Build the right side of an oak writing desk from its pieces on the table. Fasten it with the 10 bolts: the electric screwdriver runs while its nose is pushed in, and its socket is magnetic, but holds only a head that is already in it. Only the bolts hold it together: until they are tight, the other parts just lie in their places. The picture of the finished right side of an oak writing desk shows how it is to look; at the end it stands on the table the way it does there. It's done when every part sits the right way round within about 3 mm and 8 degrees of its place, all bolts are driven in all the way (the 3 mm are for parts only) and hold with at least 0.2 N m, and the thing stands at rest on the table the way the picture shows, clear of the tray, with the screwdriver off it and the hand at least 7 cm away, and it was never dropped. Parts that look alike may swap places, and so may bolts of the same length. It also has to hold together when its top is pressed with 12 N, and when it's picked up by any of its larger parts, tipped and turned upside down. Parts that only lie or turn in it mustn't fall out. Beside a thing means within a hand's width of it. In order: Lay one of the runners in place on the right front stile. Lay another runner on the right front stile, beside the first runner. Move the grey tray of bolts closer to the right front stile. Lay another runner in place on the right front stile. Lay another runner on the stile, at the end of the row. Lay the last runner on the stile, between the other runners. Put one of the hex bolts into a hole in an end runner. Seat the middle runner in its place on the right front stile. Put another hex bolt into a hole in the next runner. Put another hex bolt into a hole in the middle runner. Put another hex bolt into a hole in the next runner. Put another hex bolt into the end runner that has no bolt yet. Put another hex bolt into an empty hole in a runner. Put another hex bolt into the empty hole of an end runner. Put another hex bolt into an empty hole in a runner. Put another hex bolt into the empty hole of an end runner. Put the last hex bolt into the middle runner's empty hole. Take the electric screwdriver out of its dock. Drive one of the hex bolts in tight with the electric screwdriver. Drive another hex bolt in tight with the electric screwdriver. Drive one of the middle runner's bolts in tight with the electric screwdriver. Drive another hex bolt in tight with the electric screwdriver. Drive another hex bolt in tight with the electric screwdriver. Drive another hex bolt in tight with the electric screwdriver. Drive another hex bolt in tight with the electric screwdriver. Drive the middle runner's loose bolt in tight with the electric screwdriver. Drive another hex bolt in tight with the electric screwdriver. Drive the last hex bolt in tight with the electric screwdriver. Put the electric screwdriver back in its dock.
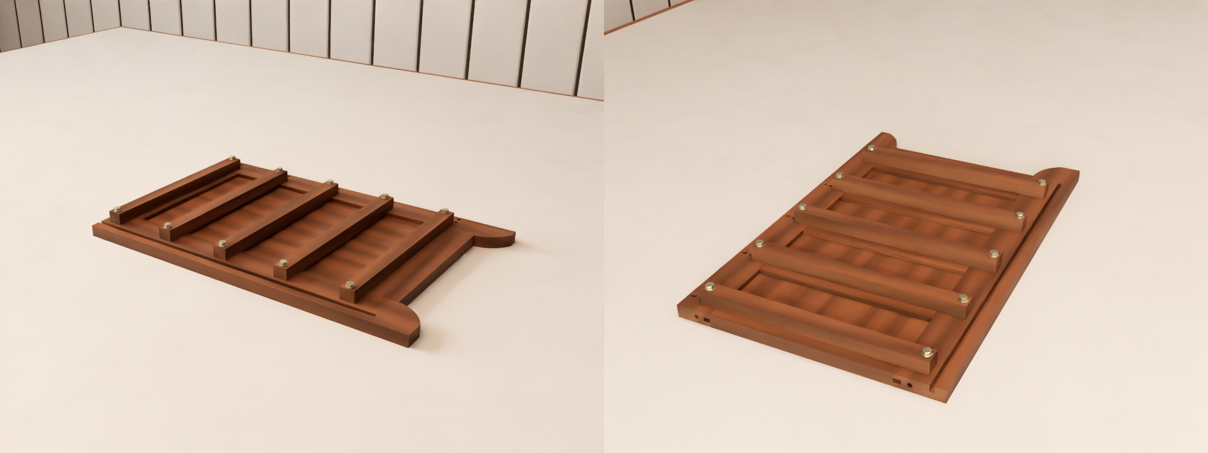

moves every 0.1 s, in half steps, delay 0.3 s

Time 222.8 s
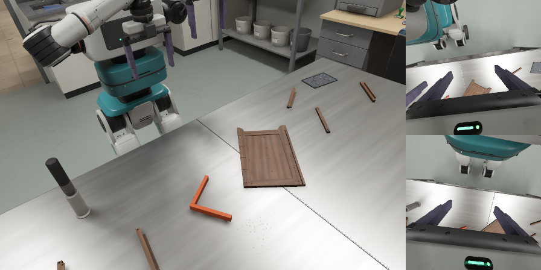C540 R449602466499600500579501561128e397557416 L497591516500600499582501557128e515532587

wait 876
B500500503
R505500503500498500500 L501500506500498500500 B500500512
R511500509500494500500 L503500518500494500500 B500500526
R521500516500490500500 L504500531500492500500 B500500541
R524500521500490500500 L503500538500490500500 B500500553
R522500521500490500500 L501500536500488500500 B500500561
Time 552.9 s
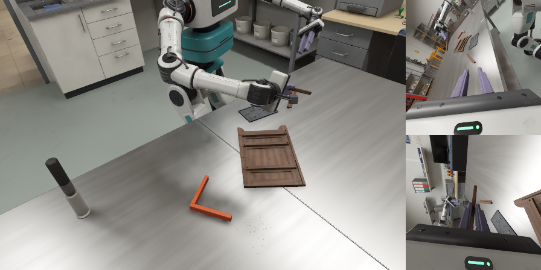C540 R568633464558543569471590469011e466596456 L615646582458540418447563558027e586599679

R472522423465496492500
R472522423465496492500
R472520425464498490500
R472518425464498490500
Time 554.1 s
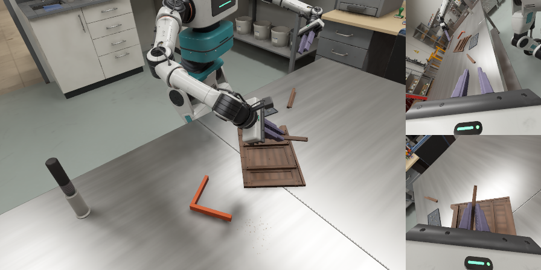C540 R550646417566569529493544411011e459591455 L615646581458540418447562558027e586599679

R477540439467498490500
R482546451470498491500
R487550464474498493500
R493546478479498496500
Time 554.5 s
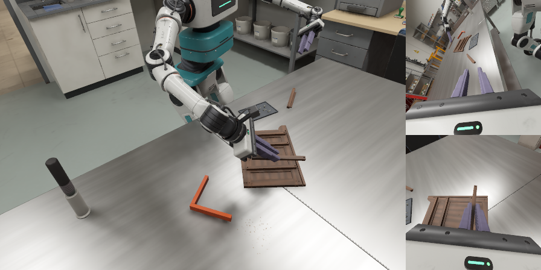C540 R544653401571570512498519402011e457593455 L615646581458540418447562558027e586599679

R494540489485500497500
R498532497493500498500
R500524500
R501514502 L500500500
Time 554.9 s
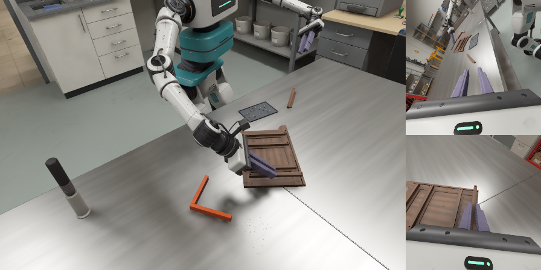C540 R541664395574567501500501400011e457598457 L615646581458540418447562558027e586599679

hold
hold
hold
hold
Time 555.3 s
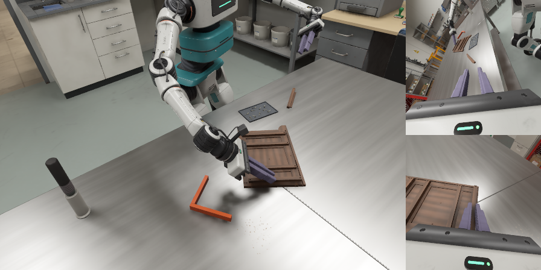C540 R541668395575567500500499400011e458601458 L615646581458540418447562558027e586599679

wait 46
R499502498
R497504500
R498504501
R500504500
R500504500
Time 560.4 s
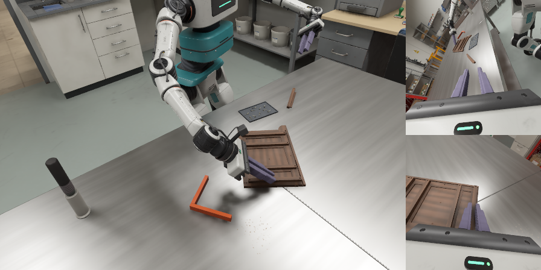C540 R541668394575567500500499400011e458601458 L615646581458540418447562558027e586599679

R500504500
hold
R502502499
R503504500
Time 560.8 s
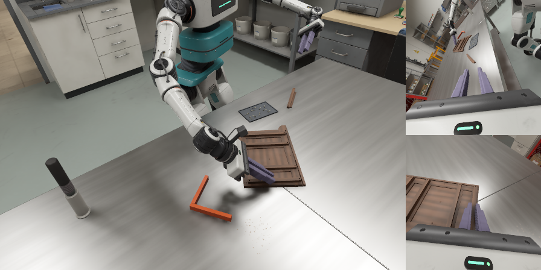C540 R541670394575567500500499400011e458602458 L615646581458540418447562558027e586599679

R503504500
R501506502499500498500
R500506500
R500504500
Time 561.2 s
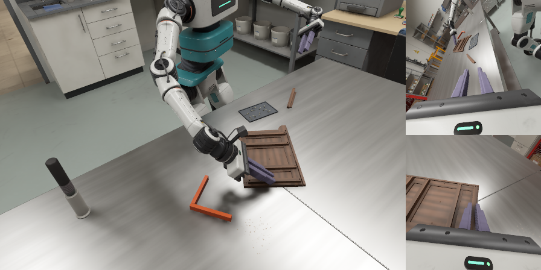C540 R541670394575566499500499400011e459602458 L615646582458540418447563558027e586599679

R500502500
hold
hold
hold
hold
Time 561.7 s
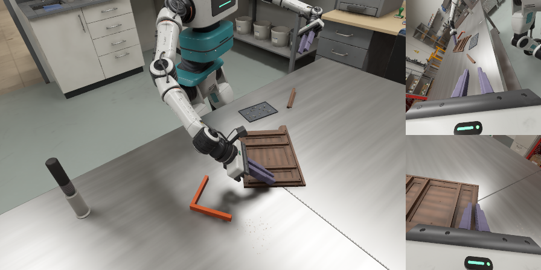C540 R541670394575566499500499400011e458602458 L615646582458540418447562558027e586599679

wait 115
R500502500501500502514
hold
hold
hold
hold
hold
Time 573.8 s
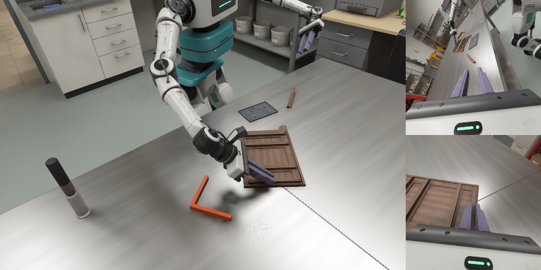C540 R541670395575566499500499400025e459602458 L615646581458540418447562558027e586599679

R501486502498500501500
R500464503498498501500
R504446518497492505505
R516440546493484511500
R527448573490478513500
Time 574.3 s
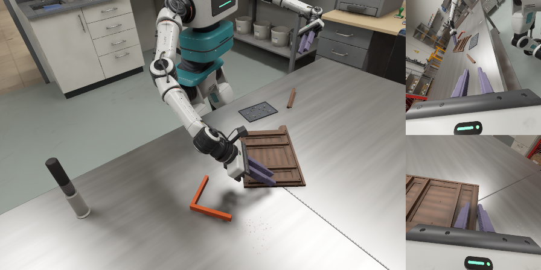C540 R541668395574567499500499400025e456600457 L615646581458540419447562558027e586599679

R533466586491476515500
R536482594491476515500
R537490598491476515497
R537494598491476515500
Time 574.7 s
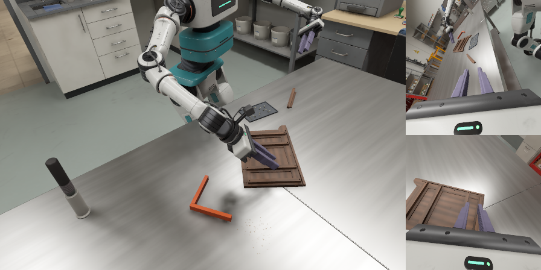C540 R545656406568573504513493401030e448592456 L615646581458540418447562558027e586599679

R537498598491476515500
R537500598491476515500e531492494
R537500595492476516500
R537500595492476516500
